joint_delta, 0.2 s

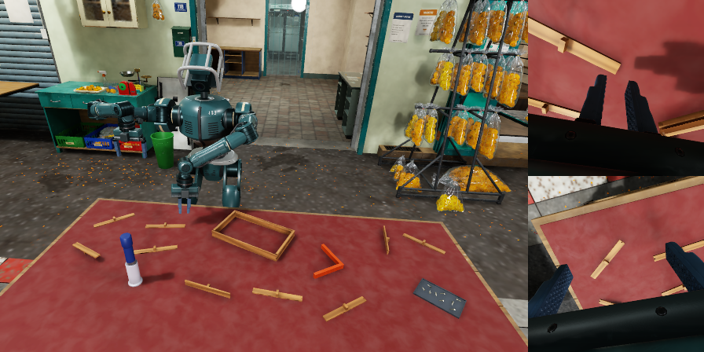R joints 109 58 -89 112 -74 102 -124, 400 -250 1036, 0 0 -100, 0 100 0, 110. L joints 98 10 -116 80 -85 61 -91, 524 11 836, 16 -6 -99, -34 93 -11, 24. Torso joints 341. Base. Camera 1646 427 1625, -88 -5 -47, -8 100 3

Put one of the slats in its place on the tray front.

R500500500501500499501500 L492407500427481523468500
